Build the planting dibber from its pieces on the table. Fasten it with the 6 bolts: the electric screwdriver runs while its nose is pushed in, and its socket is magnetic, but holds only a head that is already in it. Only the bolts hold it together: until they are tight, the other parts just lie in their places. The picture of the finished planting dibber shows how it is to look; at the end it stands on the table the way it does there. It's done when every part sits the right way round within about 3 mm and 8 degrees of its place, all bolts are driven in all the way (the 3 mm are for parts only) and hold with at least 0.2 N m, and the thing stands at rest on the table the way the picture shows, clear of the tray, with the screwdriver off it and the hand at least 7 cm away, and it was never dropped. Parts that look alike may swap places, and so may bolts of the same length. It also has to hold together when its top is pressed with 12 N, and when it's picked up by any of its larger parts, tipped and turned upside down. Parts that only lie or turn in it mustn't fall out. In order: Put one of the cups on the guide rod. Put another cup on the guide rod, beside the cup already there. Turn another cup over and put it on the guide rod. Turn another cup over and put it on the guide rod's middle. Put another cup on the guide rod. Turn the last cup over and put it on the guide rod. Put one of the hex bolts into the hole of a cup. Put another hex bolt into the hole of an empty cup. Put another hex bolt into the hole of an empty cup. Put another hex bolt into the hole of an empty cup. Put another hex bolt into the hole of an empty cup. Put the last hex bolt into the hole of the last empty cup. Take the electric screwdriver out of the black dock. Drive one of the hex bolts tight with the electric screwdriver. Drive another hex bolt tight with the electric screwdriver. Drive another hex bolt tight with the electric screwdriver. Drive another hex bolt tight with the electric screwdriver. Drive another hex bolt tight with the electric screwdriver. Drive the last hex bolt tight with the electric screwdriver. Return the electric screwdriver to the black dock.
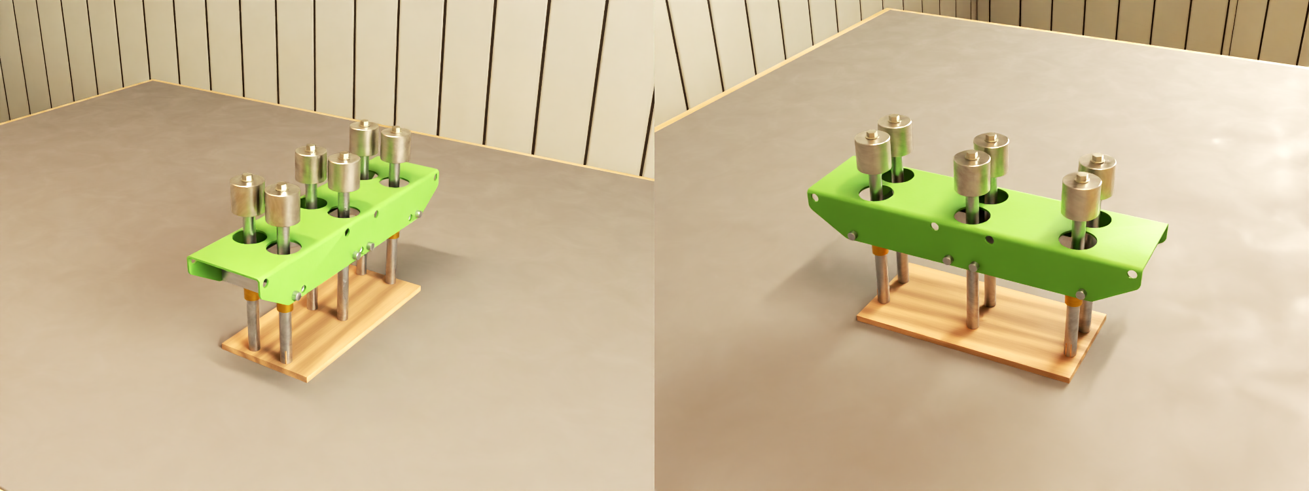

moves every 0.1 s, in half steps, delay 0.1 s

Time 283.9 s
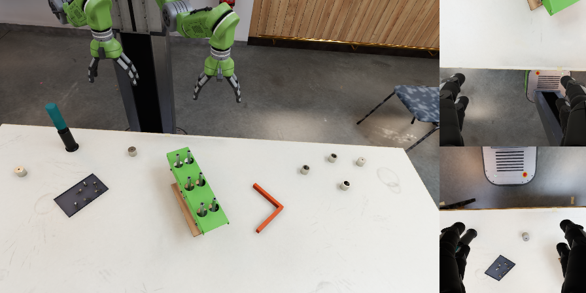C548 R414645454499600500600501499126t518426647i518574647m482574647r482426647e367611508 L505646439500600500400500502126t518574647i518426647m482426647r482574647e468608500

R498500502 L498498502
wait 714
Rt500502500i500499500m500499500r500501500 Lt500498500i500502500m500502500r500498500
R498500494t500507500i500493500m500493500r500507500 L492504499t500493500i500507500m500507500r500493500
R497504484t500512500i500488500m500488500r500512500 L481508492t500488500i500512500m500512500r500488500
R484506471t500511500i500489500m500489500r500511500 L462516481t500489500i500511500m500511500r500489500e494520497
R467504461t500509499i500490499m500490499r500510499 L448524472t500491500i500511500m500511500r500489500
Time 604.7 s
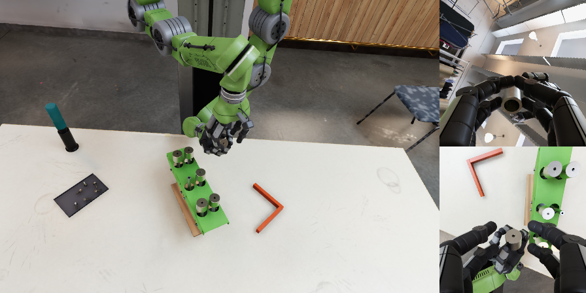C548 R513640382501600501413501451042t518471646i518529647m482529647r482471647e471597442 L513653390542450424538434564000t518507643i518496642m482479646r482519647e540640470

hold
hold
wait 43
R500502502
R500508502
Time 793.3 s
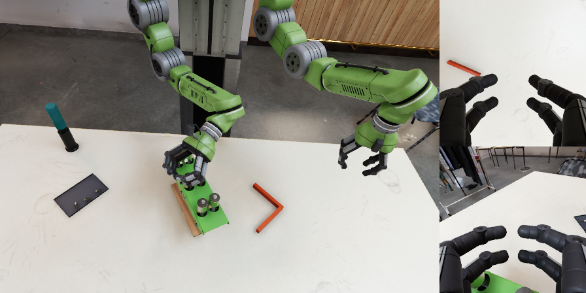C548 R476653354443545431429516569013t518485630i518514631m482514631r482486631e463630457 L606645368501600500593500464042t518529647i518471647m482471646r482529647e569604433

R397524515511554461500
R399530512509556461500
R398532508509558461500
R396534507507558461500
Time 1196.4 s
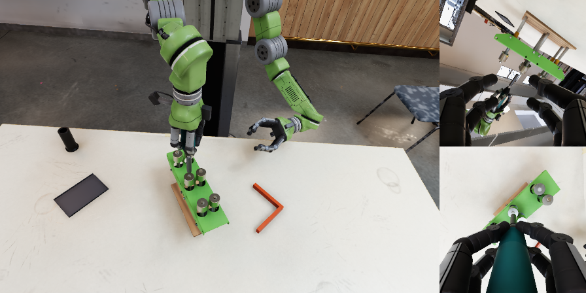C548 R488629365499600498526502597006t519489645i518512645m482512645r482489645e468584438 L542671411412501452542550424042t518529647i518471647m482471646r482529647e556630494

R524486518500528500500i507473485m507474486r507526485
R530492522500534500500i507473485m507474486r507526485
R528496520500534500500i507473485m507474486r507526485
R519502514500528500500i507473485m507474486r507526485
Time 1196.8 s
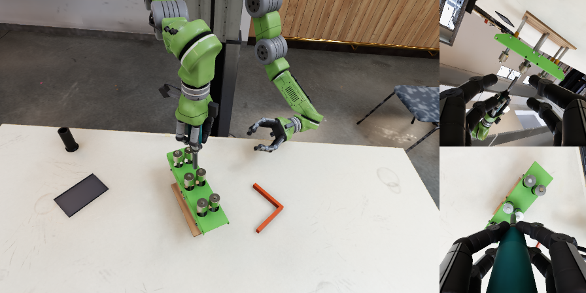C548 R493627368498600498542502591006t519489645i518512645m482512645r482489645e470585440 L542671411412501452542550424042t518529647i518471647m482471646r482529647e556630494

R511506509500516500500i507473485m507474486r507526485
R502506506500508500500i507473485m507474486r507526485
Ri507473485m507474486r507526485
Ri507473485m507474486r507526485
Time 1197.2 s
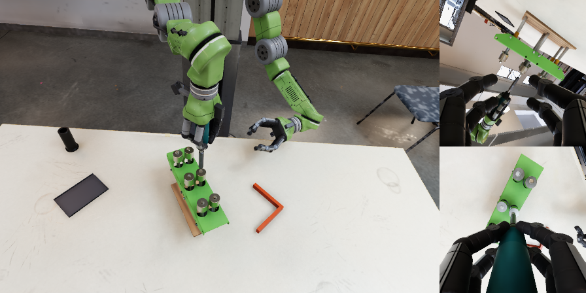C548 R496629369498600499555502584006t519489645i518512645m482512645r482489645e472586440 L542671411412501452542550424042t518529647i518471647m482471646r482529647e556630494

Ri507473485m507474486r507526485
R498496504i507473485m507474486r507526485
Ri507473485m507474486r507526485
Ri507473485m507474486r507526485
Ri507473485m507474486r507526485
Ri507473485m507474486r507526485
Ri507473485m507474486r507526485
Ri507473485m507474486r507526485
Ri507473485m507474486r507526485
Ri507473485m507474486r507526485
Ri507473485m507474486r507526485
Ri507473485m507474486r507526485
Ri507473485m507474486r507526485
Ri507473485m507474486r507526485
Ri507473485m507474486r507526485
Ri507473485m507474486r507526485
Ri507473485m507474486r507526485
Ri507473485m507474486r507526485
Ri507473485m507474486r507526485
Ri507473484m507474485r507526485
Ri507473484m507474485r507526485
Ri507473485m507474486r507526485
Ri507473485m507474486r507526485
Ri507473485m507474486r507526485
Ri507473484m507474485r507526485
Ri507473484m507474485r507526485
Ri507473485m507474486r507526485
Ri507473485m507474486r507526485
Ri507473485m507474486r507526485
Ri507473484m507474485r507526485
Ri507473484m507474485r507526485
Ri507473484m507474485r507526485
Ri507473485m507474486r507526485
Ri507473485m507474486r507526485
Ri507473484m507474485r507526485
Ri507473484m507474485r507526485
Ri507473484m507474485r507526485
Ri507473485m507474486r507526485
Ri507473485m507474486r507526485
Ri507473484m507474485r507526485
Ri507473484m507474485r507526485
Ri507473484m507474485r507526485
Ri507473485m507474486r507526485
Ri507473485m507474486r507526485
Ri507473484m507474485r507526485
Ri507473484m507474485r507526485
Ri507473484m507474485r507526485
Ri507473484m507474486r507526485
Ri507473484m507474486r507526485
Ri507473484m507474485r507526485
Ri507473484m507474485r507526485
Ri507473484m507474485r507526485
Ri507473484m507474486r507526485
Ri507473484m507474486r507526485
Ri507473484m507474486r507526485
Ri507473484m507474485r507526485
Ri507473484m507474485r507526485
Ri507473484m507474486r507526485
Ri507473484m507474486r507526485
Ri507473484m507474486r507526485
Ri507473484m507474485r507526484
Ri507473484m507474485r507526484
Ri507473484m507474486r507526485
Ri507473484m507474485r507526485
Ri507473484m507474485r507526485
Ri507473484m507474485r507526485
Ri507473484m507474486r507526485
Ri507473484m507474486r507526485
Ri507473484m507474485r507526485
Ri507473484m507474485r507526485
Ri507473484m507474486r507526485
Ri507473484m507474486r507526485
Ri507473484m507474486r507526485
Ri507473484m507474485r507526485
Ri507473484m507474485r507526485
Ri507473484m507474486r507526485
Ri507473484m507474486r507526485
Ri507473484m507474486r507526485
Ri507473484m507474485r507526485
Ri507473484m507474485r507526485
Ri507473484m507474486r507526485
Ri507473484m507474486r507526485
Ri507473484m507474486r507526485
Ri507473484m507474485r507526485
Ri507473484m507474485r507526485
Ri507473484m507474486r507526485
Ri507473484m507474486r507526485
Ri507473484m507474486r507526485
Ri507473484m507474485r507526485
Ri507473484m507474485r507526485
Ri507473484m507474486r507526485
Ri507473484m507474486r507526485
Ri507473484m507474485r507526485
Ri507473484m507474485r507526485
Ri507473484m507474485r507526485
Ri507473484m507474486r507526485
Ri507473484m507474486r507526485
Ri507473484m507474485r507526485
Ri507473484m507474485r507526485
Ri507473484m507474485r507526485
Ri507473484m507474486r507526485
Ri507473484m507474486r507526485
Ri507473484m507474485r507526485
Ri507473484m507474485r507526485
R498502504i507473484m507474485r507526485
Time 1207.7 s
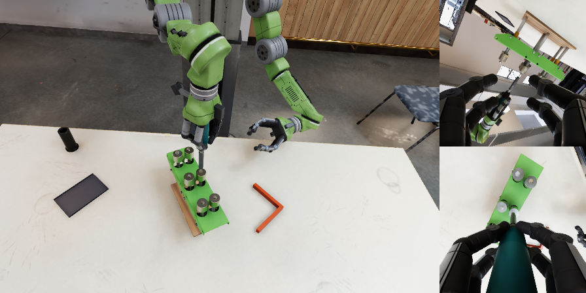C548 R496629369498600499555502583006t519489645i518512645m482512645r482489645e472586440 L542671411412501452542550424042t518529647i518471647m482471646r482529647e556630494

R496506504i507473484m507474486r507526485
R496508504i507473484m507474486r507526485
R496506504i507473484m507474485r507526485
R498506504i507473484m507474485r507526485
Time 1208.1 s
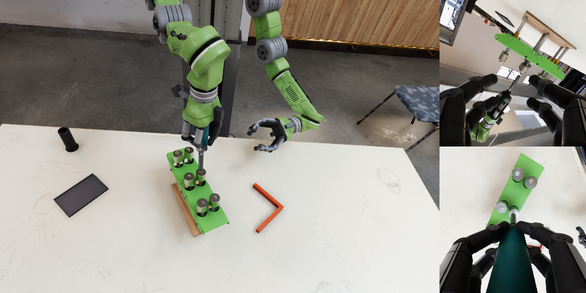C548 R496631370498600499555502583006t519489645i518512645m482512645r482489645e472587441 L542671411412501452542550424042t518529647i518471647m482471646r482529647e556630494

R498504504i507473484m507474485r507526485
R498502502i507473484m507474486r507526485
Ri507473484m507474486r507526485
Ri507473484m507474485r507526485
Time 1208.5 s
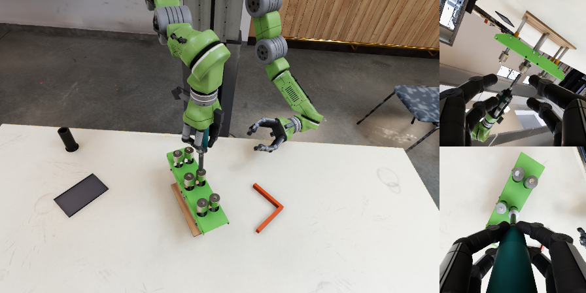C548 R496633370498600499555502584006t519489645i518512645m482512645r482489645e472589441 L542671411412501452542550424042t518529647i518471647m482471646r482529647e556630494

R496498500i507473484m507474485r507526485
Ri507473484m507474485r507526485
R498498500i507473484m507474485r507526485
R498498500i507473484m507474485r507526485
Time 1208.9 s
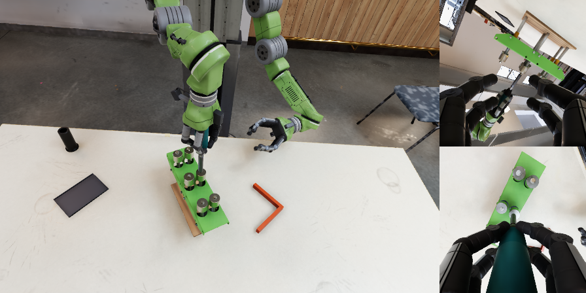C548 R496633369498600499555502583006t519489645i518512645m482512645r482489645e472588441 L542671411412501452542550424042t518529647i518471647m482471646r482529647e556630494

Ri507472484m507474485r507526485
R498496502i507472484m507474485r507526485
R498498504i507472484m507474485r507526485
R498496504498500498500i507473484m507474485r507526485
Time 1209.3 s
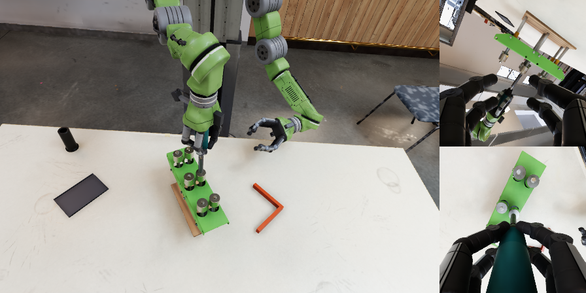C548 R496633369498600499555502583006t519489645i518512645m482512645r482489645e472588440 L542671411412501452542550424042t518529647i518471647m482471646r482529647e556630494

R499496506i507473484m507474485r507526485
Ri507472484m507474485r507526485
R499496506i507472484m507474485r507526485
R499494506i507473484m507474486r507526485
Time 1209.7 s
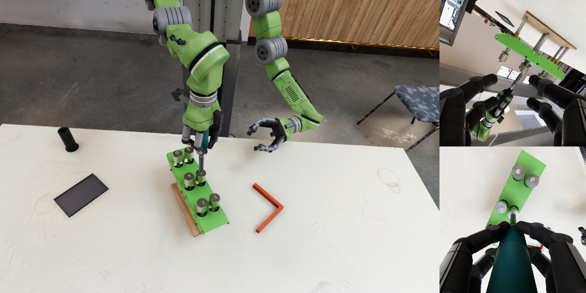C548 R496634369499600498555502583006t519489645i518512645m482512645r482489645e471589441 L542671411412501452542550424042t518529647i518471647m482471646r482529647e556630494

R498494504i507473484m507474486r507526485
Ri507473484m507474485r507526485
Ri507472484m507474485r507526485
Ri507472484m507474485r507526485
Ri507472484m507474486r507526485
Ri507473484m507474486r507526485
Ri507473484m507474485r507526485
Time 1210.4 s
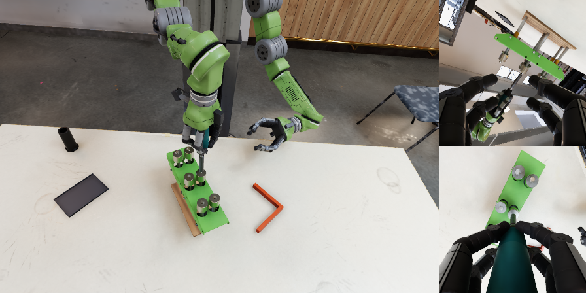C548 R496633369499600498555502583006t519489645i518512645m482512645r482489645e471589441 L542671411412501452542550424042t518529647i518471647m482471646r482529647e556630494

Ri507472484m507474485r507526485
Ri507472484m507474485r507526485
Ri507472484m507474486r507526485
Ri507472484m507474486r507526485
Ri507472484m507474485r507526485
Ri507472484m507474485r507526485
Ri507472484m507474485r507526485
Ri507472484m507474486r507526485
Ri507472484m507474486r507526485
Ri507472484m507474486r507526485
Ri507472484m507474485r507526485
Ri507472484m507474485r507526485
Ri507472484m507474486r507526485
Ri507472484m507474486r507526485
Ri507472484m507474486r507526485
Ri507472484m507474486r507526485
Ri507472484m507474486r507526485
Ri507472484m507474486r507526485
Ri507472484m507474486r507526485
Ri507472484m507474486r507526485
Ri507472484m507474486r507526485
Ri507472484m507474486r507526485
Ri507472484m507474486r507526485
Ri507472484m507474486r507526485
Ri507472484m507474486r507526485
Ri507472484m507474486r507526485
Ri507472484m507474486r507526485
Ri507472484m507474486r507526485
Ri507472484m507474486r507526485
Ri507472484m507474486r507526485
Ri507472484m507474486r507526485
Ri507472484m507474486r507526485
Ri507472484m507474486r507526485
Ri507472484m507474486r507526485
Ri507472484m507474486r507526485
Ri507472484m507474486r507526485
Ri507472484m507474486r507526485
Ri507472484m507474486r507526485
Ri507472484m507474486r507526485
Ri507472484m507474486r507526485
Ri507472483m507474485r507526485
Ri507472483m507474485r507526485
Ri507472484m507474486r507526485
Ri507472484m507474486r507526485
Ri507472484m507474486r507526485
Ri507472484m507474486r507526485
R496496504i507472484m507474486r507526485
R495498506i507472484m507474486r507526485
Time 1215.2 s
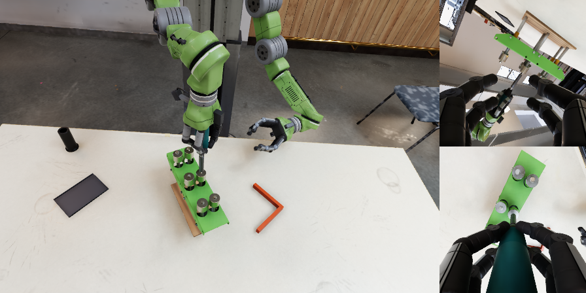C548 R496633369499600498555502583006t519489645i518512645m482512645r482489645e471589441 L542671411412501452542550424042t518529647i518471647m482471646r482529647e556630494

Ri507472483m507474485r507526485
Ri507472484m507474486r507526485
R498496502i507472484m507474486r507526485
R498498502i507472484m507474486r507526485
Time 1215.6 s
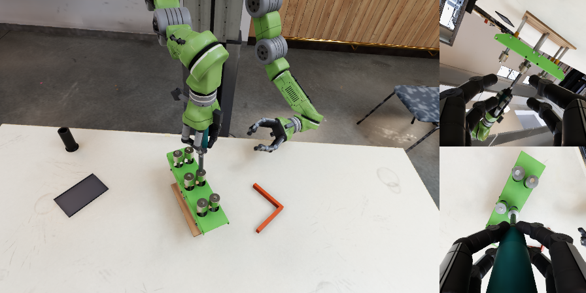C548 R496634370499600498555502583006t519489645i518512645m482512645r482489645e471590442 L542671411412501452542550424042t518529647i518471647m482471646r482529647e556630494

R498498502i507472483m507474485r507526485
Ri507472483m507474485r507526485
R500496502i507472484m507474486r507526485
R500498504i507472484m507474486r507526485
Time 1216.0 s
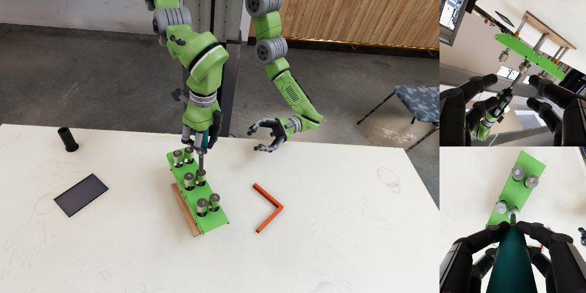C548 R496634370499600498555502583006t519489645i518512645m482512645r482489645e471590441 L542671411412501452542550424042t518529647i518471647m482471646r482529647e556630494

R499498506i507472483m507474485r507526485
R497498508500500500500i507472483m507474485r507526485
Ri507472484m507474486r507526485
R496498502i507472484m507474486r507526485
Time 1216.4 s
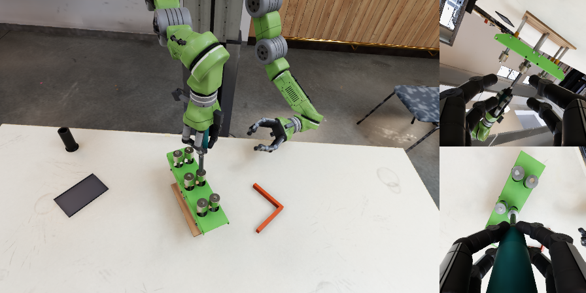C548 R496634370498600498555503583006t519489645i518512645m482512645r482489645e471590442 L542671411412501452542550424042t518529647i518471647m482471646r482529647e556630494

Ri507472484m507474486r507526485
Ri507472484m507474486r507526485
R498500504i507472484m507474486r507526485
Ri507472484m507474486r507526485
Ri507472483m507474485r507526485
Ri507472484m507474486r507526485
Ri507472484m507474486r507526485
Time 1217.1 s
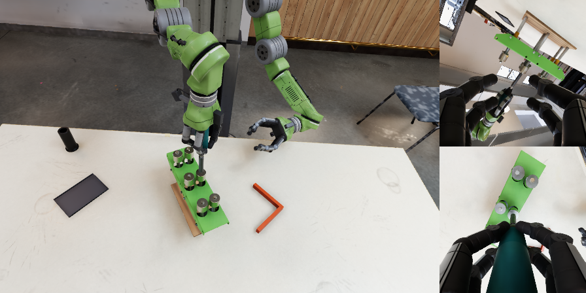C548 R496634370498600498555503583006t519489645i518512645m482512645r482489645e471590442 L542671411412501452542550424042t518529647i518471647m482471646r482529647e556630494

Ri507472484m507474486r507526485
Ri507472484m507474486r507526485
Ri507472484m507474486r507526485
Ri507472484m507474486r507526485
Ri507472484m507474486r507526485
Ri507472484m507474486r507526485
Ri507472484m507474486r507526485
Ri507472484m507474486r507526485
Ri507472484m507474486r507526485
Ri507472483m507474485r507526485
Ri507472483m507474485r507526485
Ri507472484m507474486r507526485
Ri507472484m507474486r507526485
Ri507472484m507474486r507526485
Ri507472484m507474486r507526485
Ri507472484m507474486r507526485
Ri507472484m507474486r507526485
Ri507472484m507474486r507526485
Ri507472484m507474486r507526485
Ri507472484m507474486r507526485
Ri507472484m507474486r507526485
Ri507472484m507474486r507526485
Ri507472484m507474486r507526485
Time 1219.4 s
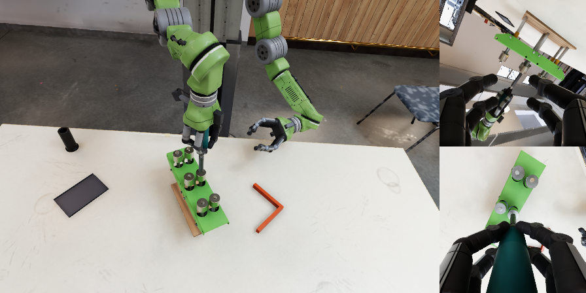C548 R496634370498600498555503583006t519489645i518512645m482512645r482489645e471590442 L542671411412501452542550424042t518529647i518471647m482471646r482529647e556630494

Ri507472484m507474486r507526485
Ri507472484m507474486r507526485
Ri507472484m507474486r507526485
Ri507472484m507474486r507526485
Ri507472484m507474486r507526485
Ri507472484m507474486r507526485
Ri507472484m507474486r507526485
Ri507472484m507474486r507526485
Ri507472484m507474486r507526485
Ri507472484m507474486r507526485
Ri507472484m507474486r507526485
Ri507472484m507474486r507526485
Ri507472484m507474486r507526485
Ri507472484m507474486r507526485
Ri507472484m507474486r507526485
Ri507472484m507474486r507526485
Ri507472484m507474486r507526485
R496500502i507472484m507474486r507526485
R496502502i507472484m507474486r507526485
R496504502i507472484m507474486r507526485
R496508502i507472484m507474486r507526485
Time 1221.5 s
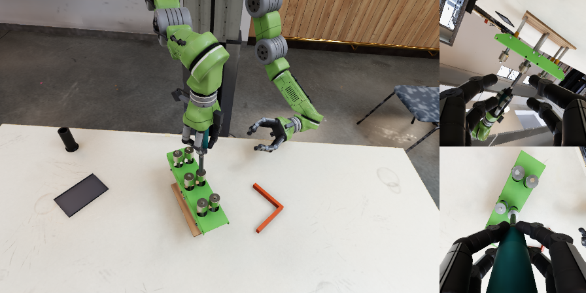C548 R496634370499600498555503583006t519489645i518512645m482512645r482489645e471590442 L542671411412501452542550424042t518529647i518471647m482471646r482529647e556630494

R494510502i507472484m507474486r507526485
R494512502i507472484m507474486r507526485
R496512502i507472483m507474485r507526485
R496512502i507472484m507474486r507526485
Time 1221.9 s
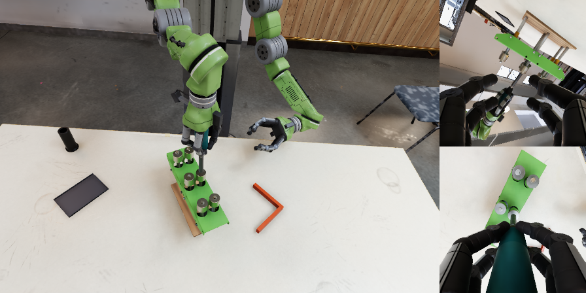C548 R496635370499600498555502583006t519489645i518512645m482512645r482489645e471591442 L542671411412501452542550424042t518529647i518471647m482471646r482529647e556630494

Ri507472484m507474486r507526485
R496512502i507472484m507474486r507526485
R498512502i507472484m507474486r507526485
R498512504i507472484m507474486r507526486
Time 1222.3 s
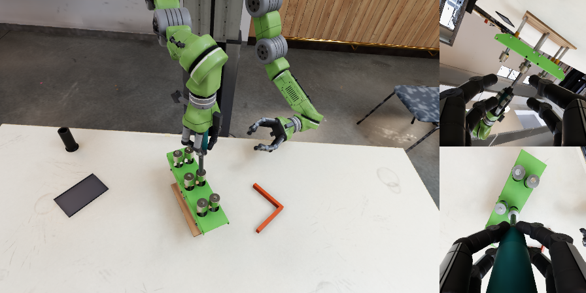C548 R496635370499600498555502583006t519489645i518512645m482512645r482489645e471590441 L542671411412501452542550424042t518529647i518471647m482471646r482529647e556630494

Ri507472484m507474486r507526486
Ri507472484m507474486r507526485
R496512504i507472484m507474486r507526485
Ri507472484m507474486r507526485
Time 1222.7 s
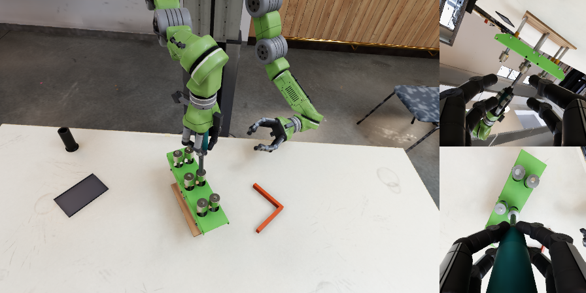C548 R496636370499600498555502583006t519489645i518512645m482512645r482489645e471591441 L542671411412501452542550424042t518529647i518471647m482471646r482529647e556630494

R496512504i507472484m507474486r507526485
R498514504i507472484m507474486r507526485
Ri507472484m507474486r507526485
Ri507472484m507474486r507526485
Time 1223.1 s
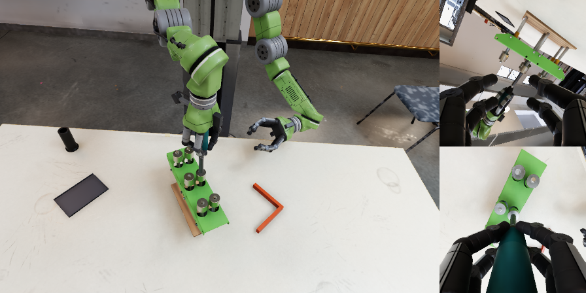C548 R496636370499600498555503583006t519489645i518512645m482512645r482489645e471591442 L542671411412501452542550424042t518529647i518471647m482471646r482529647e556630494

Ri507472484m507474486r507526485
Ri507472484m507474486r507526485
R498514504i507472484m507474486r507526485
Ri507472484m507474486r507526485
